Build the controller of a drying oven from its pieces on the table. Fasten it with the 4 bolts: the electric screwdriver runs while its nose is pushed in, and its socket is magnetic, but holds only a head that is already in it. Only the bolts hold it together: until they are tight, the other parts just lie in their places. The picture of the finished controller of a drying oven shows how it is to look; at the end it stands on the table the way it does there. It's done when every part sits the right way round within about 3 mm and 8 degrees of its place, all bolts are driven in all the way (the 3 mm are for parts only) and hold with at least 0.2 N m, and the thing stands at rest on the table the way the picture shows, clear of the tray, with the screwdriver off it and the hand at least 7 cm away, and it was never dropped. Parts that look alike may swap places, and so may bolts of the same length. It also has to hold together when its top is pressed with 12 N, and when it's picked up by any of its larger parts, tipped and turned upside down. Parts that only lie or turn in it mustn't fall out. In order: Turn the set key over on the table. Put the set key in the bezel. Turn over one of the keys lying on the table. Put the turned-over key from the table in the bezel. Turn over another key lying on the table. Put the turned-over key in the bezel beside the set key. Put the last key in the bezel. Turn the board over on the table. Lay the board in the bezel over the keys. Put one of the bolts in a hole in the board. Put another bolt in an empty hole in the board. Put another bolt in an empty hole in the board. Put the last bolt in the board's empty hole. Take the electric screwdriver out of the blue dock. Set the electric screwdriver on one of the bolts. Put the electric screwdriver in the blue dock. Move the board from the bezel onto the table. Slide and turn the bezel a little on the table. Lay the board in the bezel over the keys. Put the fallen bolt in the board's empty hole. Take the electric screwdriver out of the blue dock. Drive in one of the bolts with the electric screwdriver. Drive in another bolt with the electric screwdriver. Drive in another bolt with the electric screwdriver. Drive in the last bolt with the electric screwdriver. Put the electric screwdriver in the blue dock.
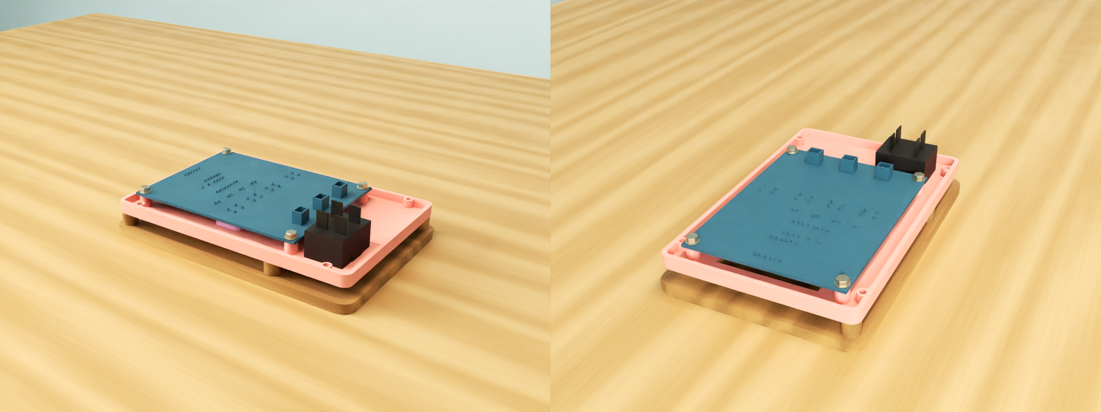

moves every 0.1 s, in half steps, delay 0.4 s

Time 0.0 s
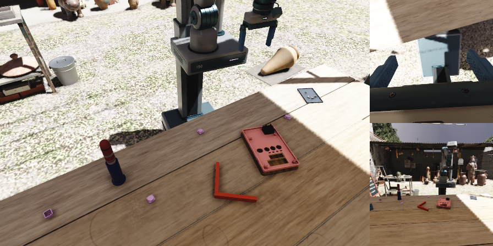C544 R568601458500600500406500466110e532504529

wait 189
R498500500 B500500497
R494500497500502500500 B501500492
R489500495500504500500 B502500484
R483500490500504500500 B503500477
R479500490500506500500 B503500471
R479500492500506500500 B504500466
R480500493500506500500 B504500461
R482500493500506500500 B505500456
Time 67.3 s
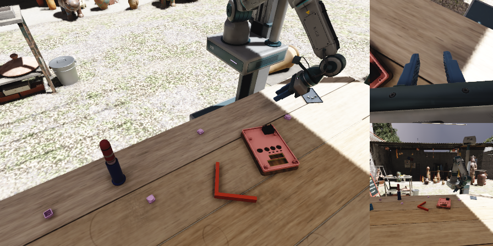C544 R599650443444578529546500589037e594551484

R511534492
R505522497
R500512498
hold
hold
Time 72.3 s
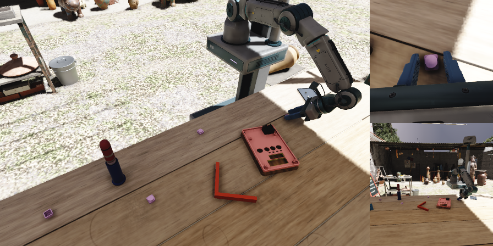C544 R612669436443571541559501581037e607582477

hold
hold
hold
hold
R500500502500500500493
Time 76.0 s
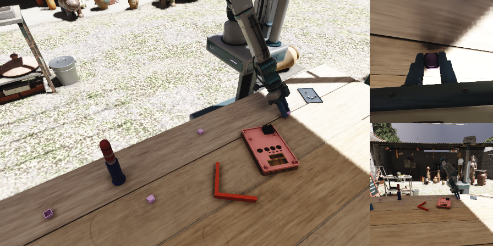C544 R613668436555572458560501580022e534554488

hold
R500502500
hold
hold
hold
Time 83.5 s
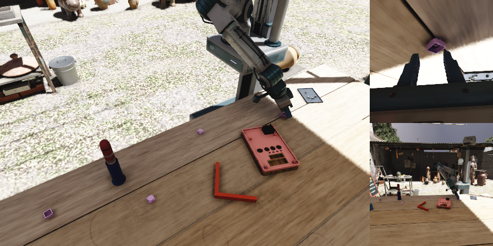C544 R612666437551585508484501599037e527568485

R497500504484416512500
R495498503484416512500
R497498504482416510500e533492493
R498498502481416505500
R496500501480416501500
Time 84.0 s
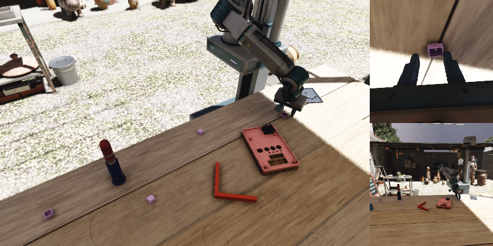C544 R611666437519594529414501552037e543574476

R498500502480416497500e497486506
R499498504481418493500
R498498502483420491500
R498500502485424492500e473498508
R498506502489436492500
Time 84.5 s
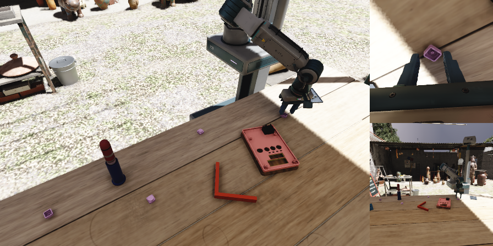C544 R610666437496599516403500476037e548571476

R498512502491454493500
R500516502495472495500
R500518502498486498500
R498518500
R498512500
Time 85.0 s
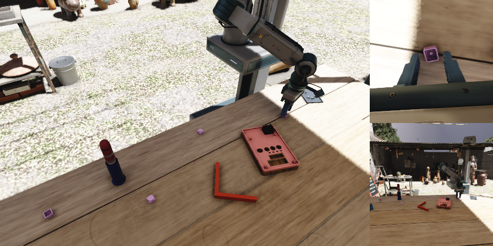C544 R609667437499600501435500424037e542570478

R500506500
hold
R500500500500500500480
hold
hold
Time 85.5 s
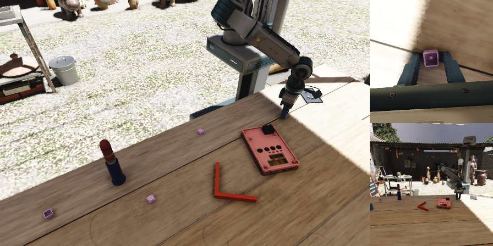C544 R609671437499600500440500420037e541572477

hold
hold
R500498500500500500493
hold
R500500500500500500504
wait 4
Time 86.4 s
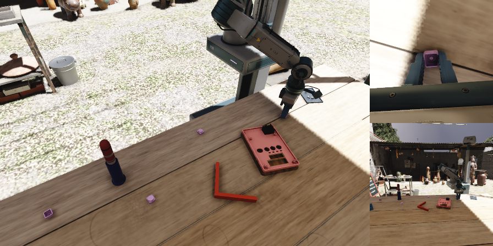C544 R609671437499600500440500420022e541572477

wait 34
R500498500
R500490500
R500480500
R496466497500498500500e489486508
R491452493500494500500
R481440479500488500500
R471436463500482500500
R459448446500476500500e480500509
R447462432500470500500
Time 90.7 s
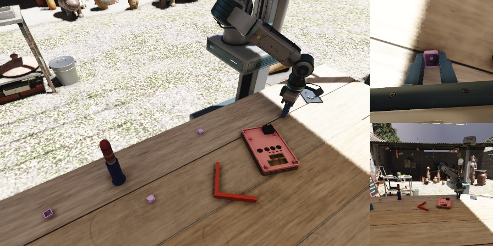C544 R609665437499600500441500419022e540569479

R440478423500464500500
R437488418500462500500
R435494416500462500500e500536488
R436496414500462502500
R436502414498460502500
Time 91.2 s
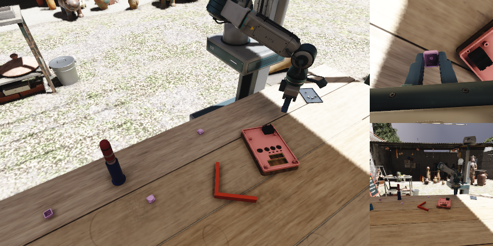C544 R599652423500600500460500408022e535569481

R439510416498460502500
R442518423498464500500e534552477
R447524430498468502500
R458532443498474502500
R470534457498480502500
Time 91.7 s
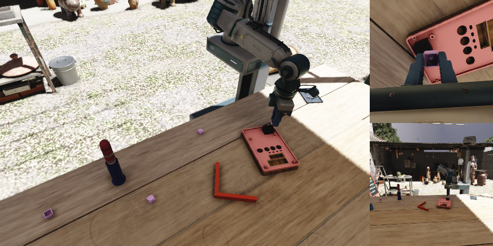C544 R583651403499600500491500400022e538577477

R483534475500488502500
R495528489
R500518498
R500512500
hold
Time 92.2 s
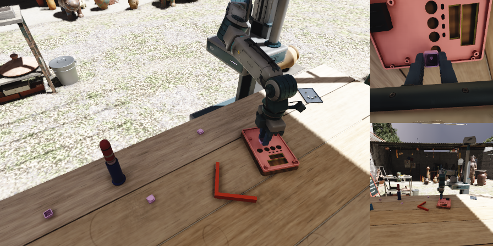C544 R570659385499600500519500402022e550591471

hold
R502498500
hold
hold
hold
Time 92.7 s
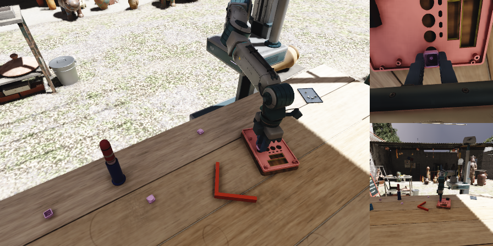C544 R570662385498600500520500402022e551593471

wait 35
R500502500
R500506502
R500508502
R498508502498502498500
R500508500
R500508500500500500500
R502508500
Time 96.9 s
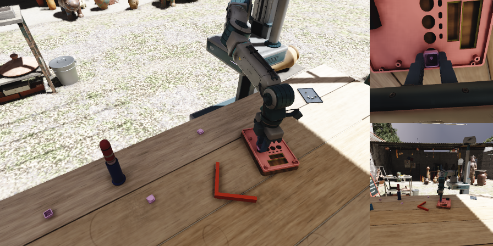C544 R570663385498600500520500402022e550593471

R502508500
R500506500
R500506500
hold
hold
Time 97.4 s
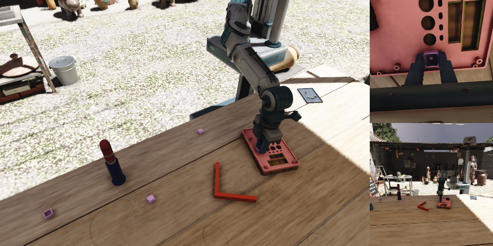C544 R570666385499600499519500402022e550594471

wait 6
R500500500500500500514
R500500500500500500508
hold
hold
hold
hold
R500500502
hold
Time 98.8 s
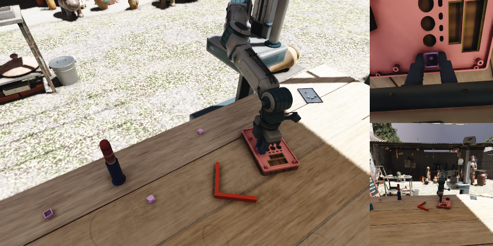C544 R570666385499600499520500402029e550595471

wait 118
R500494500
R500484500
R500468502
R499454504
R499446508
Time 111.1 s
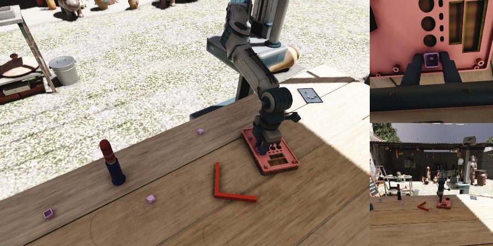C544 R570667385499600499519500402030e550595471

R500448512
R500458512
R499472510
R499486506
hold
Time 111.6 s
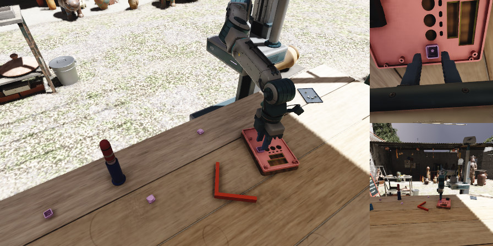C544 R570656386499600499520499402030e548587472

hold
hold
hold
hold
B502500500
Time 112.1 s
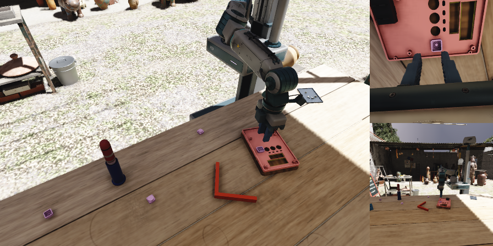C544 R570651387499600499519500402030e546584473

B508500500
B516500500
B526500501
R500500500 B535500501
B544500501
B551500501
R500500500 B557500502
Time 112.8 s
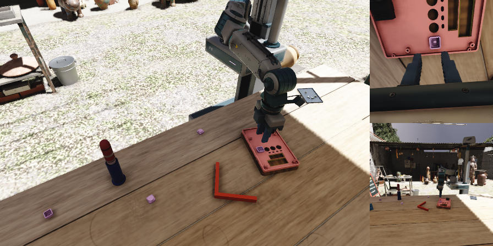C544 R566651385499600499520500402030e541584470

R502500500 B562500503
B566500503
R502500500 B569500503
B570500503
B570500503
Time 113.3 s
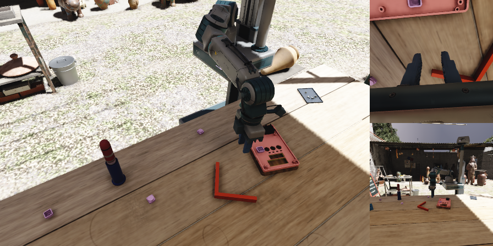C544 R545651372499600499520500402030e517584456

R500500500500498500500 B569500503
B567500503
B563500503
B558500503
B551500502
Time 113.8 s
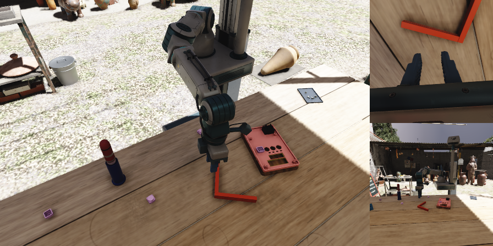C544 R519651355499600499521500402030e493584440

R500498500 B544500502
R498498500500502500500 B536500501
B528500501
R500500502 B519500500
R500498502 B509500500
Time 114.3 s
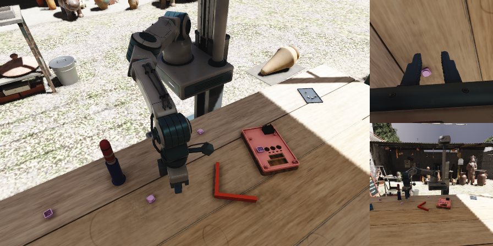C544 R490651336499600499523500403030e462584420

R498498502
hold
hold
hold
hold
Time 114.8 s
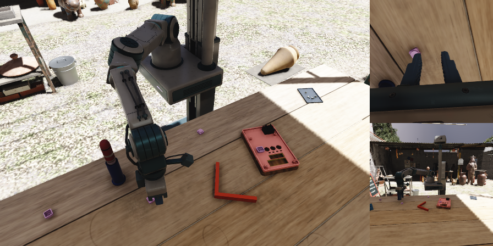C544 R481651331499600500522500402030e455584416

hold
hold
hold
hold
hold
hold
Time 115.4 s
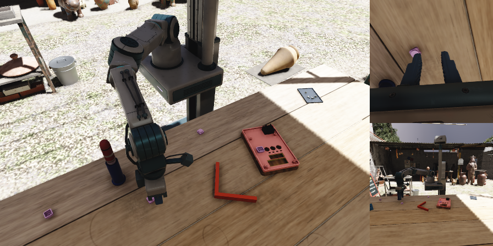C544 R481651331499600499522500402030e455584416

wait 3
R501500504500500498507
R506500515501498496500
R513498533501494492500
R523498555504492487500
R530498574505490481500
R537500590508486475500
R540500598509484473500e421500537
R541500602511486473500
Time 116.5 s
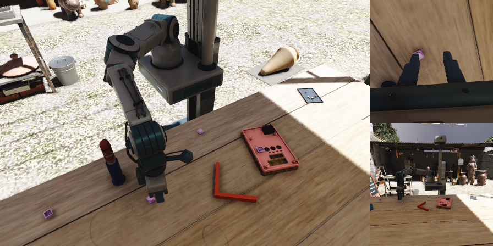C544 R483651336503600500525499403037e447581419

R541500604511486471500
R541502602513484472500
R542502598513484474500e451530528
R542500598515484474500
R542498600515484474500
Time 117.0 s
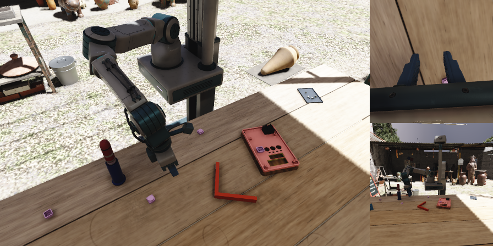C544 R493651360524597509536500407037e427580428

R542498600515484474500
R542504598514486476500e470546519
R542512597516486476500
R538522588516486478500
R531536570513488482500
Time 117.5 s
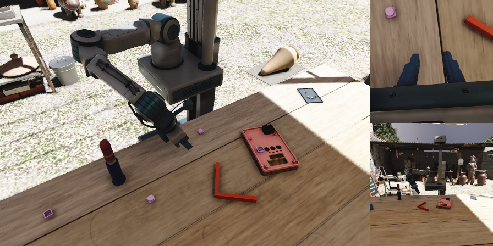C544 R503651384542588523548500412037e418585434

R522544550510492488500
R513544533505494493500
R507536517503498496500
R503524507e500524502
R502514502
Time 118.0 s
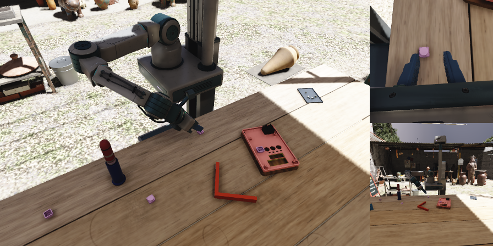C544 R514656408554574539558500419037e412598438

hold
hold
hold
hold
hold
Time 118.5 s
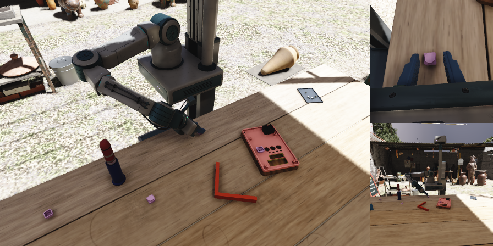C544 R516664413556571542560500420037e412606439

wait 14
R500502502
R501506504
R503512507
R505516509
R503518507
R501520504
R500516502
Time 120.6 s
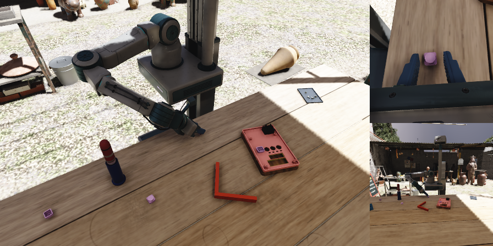C544 R516666413556571542560500420037e412606439

R500510502
hold
R500502500
R500500500500500500480
hold
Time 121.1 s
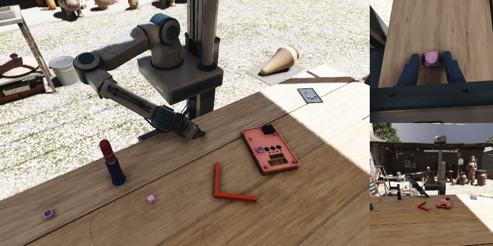C544 R517670414556571542560500420037e412608439

hold
hold
R500500500500500500493
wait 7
R500496502
R500494502497500504500
R498490500490500510500
R500490498484500522500
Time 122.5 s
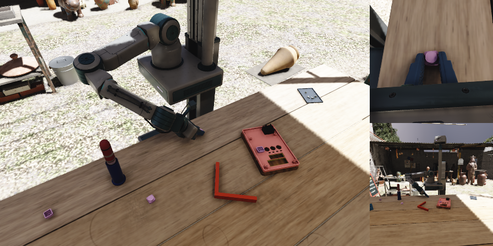C544 R517670414556571542560500420022e412608439

R500492500476500532500e526412476
R500494502469500541500
R500494502464500547500e563376466
R500494500461500550500
R500494500461500552500e605384467
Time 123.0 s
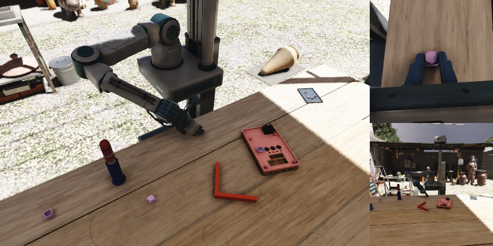C544 R516668414544583534560500420022e415596436

R502496502463500552500
R502496502463500552500
R500498500461500550500e639444473
R500498500461500550500
R500500500461500552500
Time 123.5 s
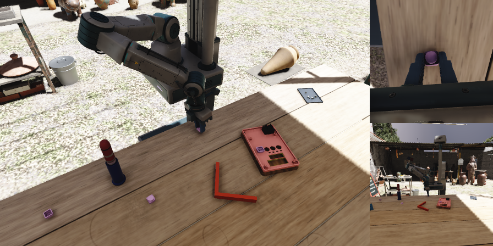C544 R516667415502600501560500420022e438565427

R500502500461500552500e649512481
R500502500463500550500
R500502502466500547500
R501504504469500541500
R499506504476502532500
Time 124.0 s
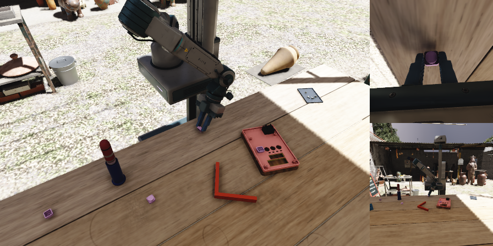C544 R516667415457584467560499420022e477558421

R498508502486502522500
R498506502494500511500e521524497
R500504502
hold
hold
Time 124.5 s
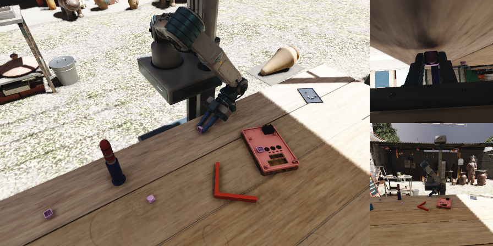C544 R516668415435557450560499420022e501566421

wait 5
R500502500
R500504498498502500500
R500504498
hold
R500500500500500498515
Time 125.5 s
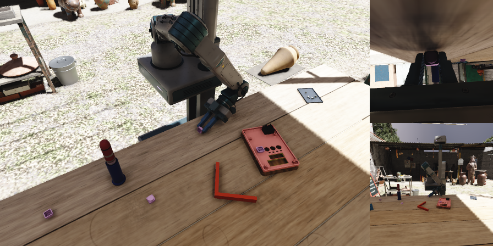C544 R516668415433554449560500420022e504569420

hold
hold
hold
hold
hold
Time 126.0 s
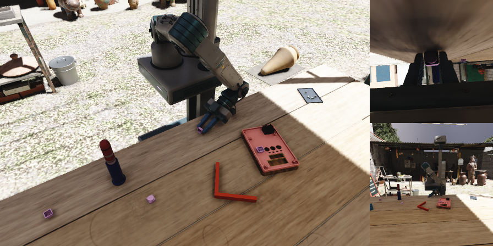C544 R516669414433555450560499420037e504569420

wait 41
R500500502502500498500
R500496502505500493500
R500492500511502486500
R500488500516508476500
R500486502520518469500
R502488502522532465500
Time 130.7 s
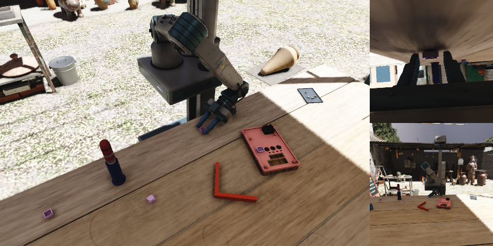C544 R516669415434556450560499420037e502568420

R502490500521548463500e410488495
R504494501514560464500
R502498502508568465500
R503500505504572466500e422506503
R504500503502572466500
